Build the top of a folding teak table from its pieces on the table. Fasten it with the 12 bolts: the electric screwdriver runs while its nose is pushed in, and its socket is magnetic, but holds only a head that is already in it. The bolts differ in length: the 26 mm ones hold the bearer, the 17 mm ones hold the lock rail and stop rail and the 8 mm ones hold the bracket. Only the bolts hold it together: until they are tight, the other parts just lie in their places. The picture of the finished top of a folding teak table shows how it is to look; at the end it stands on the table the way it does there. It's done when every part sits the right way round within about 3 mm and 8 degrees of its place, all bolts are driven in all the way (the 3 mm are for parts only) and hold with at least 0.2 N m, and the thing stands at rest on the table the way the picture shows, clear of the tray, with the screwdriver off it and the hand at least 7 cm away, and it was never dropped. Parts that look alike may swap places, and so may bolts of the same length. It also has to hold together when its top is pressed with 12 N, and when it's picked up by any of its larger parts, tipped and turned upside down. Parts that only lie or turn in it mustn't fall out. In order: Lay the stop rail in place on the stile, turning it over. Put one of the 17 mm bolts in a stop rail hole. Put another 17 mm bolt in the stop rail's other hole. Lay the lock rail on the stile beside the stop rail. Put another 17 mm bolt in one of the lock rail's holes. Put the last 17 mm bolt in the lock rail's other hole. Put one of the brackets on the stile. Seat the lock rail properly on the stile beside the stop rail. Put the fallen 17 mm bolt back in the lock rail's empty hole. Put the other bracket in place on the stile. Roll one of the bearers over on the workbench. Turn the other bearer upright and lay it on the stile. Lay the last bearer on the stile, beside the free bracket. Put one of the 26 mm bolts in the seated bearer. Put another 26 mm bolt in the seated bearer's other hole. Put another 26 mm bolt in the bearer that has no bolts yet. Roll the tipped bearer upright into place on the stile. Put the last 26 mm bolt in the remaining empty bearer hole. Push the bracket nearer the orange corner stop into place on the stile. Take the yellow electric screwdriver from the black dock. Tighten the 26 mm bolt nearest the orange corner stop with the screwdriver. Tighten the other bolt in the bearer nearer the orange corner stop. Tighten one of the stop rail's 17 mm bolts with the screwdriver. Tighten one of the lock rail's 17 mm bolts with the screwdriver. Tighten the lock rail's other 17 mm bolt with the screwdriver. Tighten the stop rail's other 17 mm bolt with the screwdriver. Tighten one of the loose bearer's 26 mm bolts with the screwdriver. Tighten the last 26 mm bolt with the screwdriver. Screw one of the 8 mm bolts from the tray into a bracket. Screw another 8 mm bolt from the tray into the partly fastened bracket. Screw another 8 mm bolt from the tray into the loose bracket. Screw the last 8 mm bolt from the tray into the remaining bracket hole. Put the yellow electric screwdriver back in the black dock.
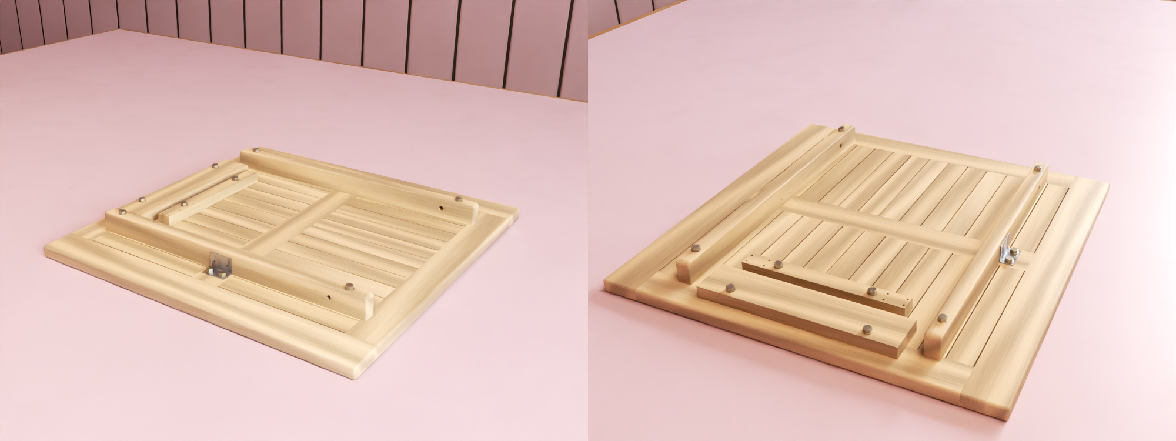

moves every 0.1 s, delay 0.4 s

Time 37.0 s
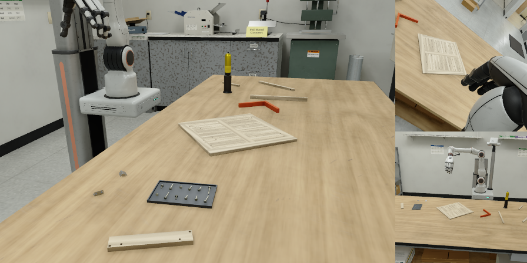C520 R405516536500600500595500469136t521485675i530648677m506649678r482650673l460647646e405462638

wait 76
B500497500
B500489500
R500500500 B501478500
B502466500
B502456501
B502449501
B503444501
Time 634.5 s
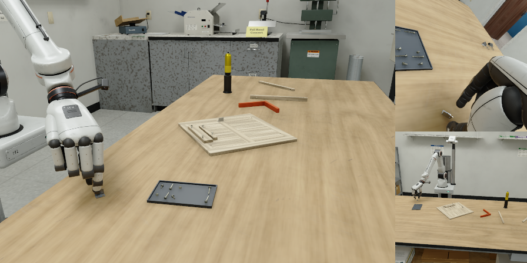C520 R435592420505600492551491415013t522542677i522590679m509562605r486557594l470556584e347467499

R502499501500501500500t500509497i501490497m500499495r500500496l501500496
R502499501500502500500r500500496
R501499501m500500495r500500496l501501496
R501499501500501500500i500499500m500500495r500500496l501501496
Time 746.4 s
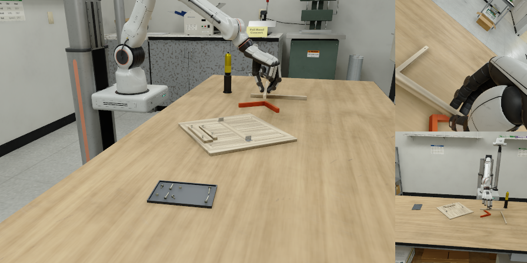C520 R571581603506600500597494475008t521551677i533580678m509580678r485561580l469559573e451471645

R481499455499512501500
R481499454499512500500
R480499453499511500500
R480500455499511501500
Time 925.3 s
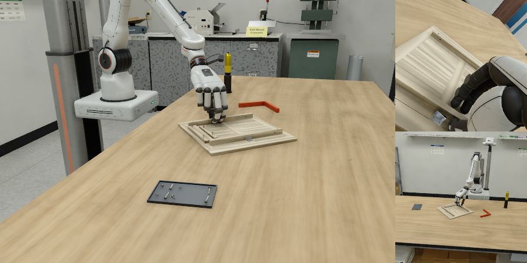C520 R512594543503600494538494408022t521544676i534587678m509587678r486559585l470557577e426465616

hold
hold
hold
R499497500
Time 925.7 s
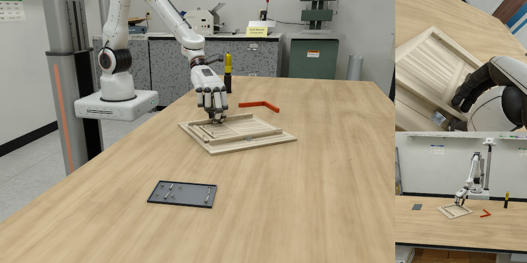C520 R512594543503600494538494408024t521544676i534589678m509589678r486557593l470556584e426465616

R499492500
R499488500
R497485499
R494483498
R491480497
R492484497
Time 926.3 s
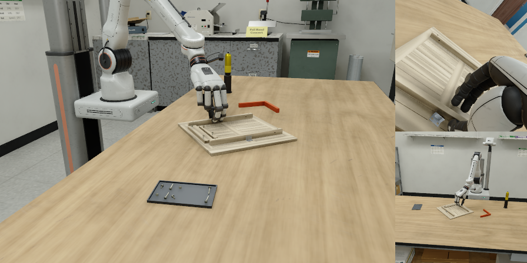C520 R512592543503600494538494408024t521544676i534589678m509589678r486558594l470556584e425465616

R496492499
hold
hold
hold
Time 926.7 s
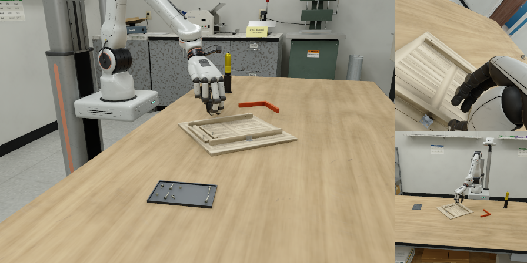C520 R510584542503600494538493408024t521544676i534589678m509589678r486558594l470556584e420464619

R499499500
hold
hold
hold
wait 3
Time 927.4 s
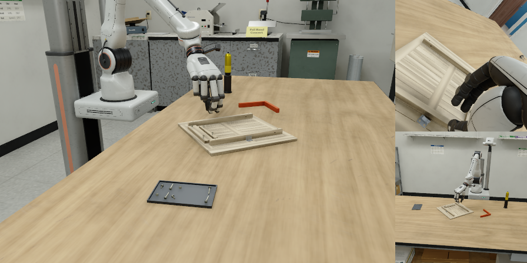C520 R509583541503600494538494408024t521544676i534589678m509589678r486558594l470556584e418463620

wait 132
R497499498
R486495490
R473491482
R466491478
R465494476
R465498476
R465502477
R465506477
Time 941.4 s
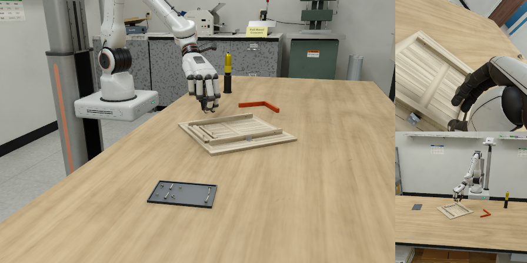C520 R505582538502600494538494408024t521544676i534589678m509589678r486558594l470556584e415463621

R468508478
R481505487
R493501496
R499498500
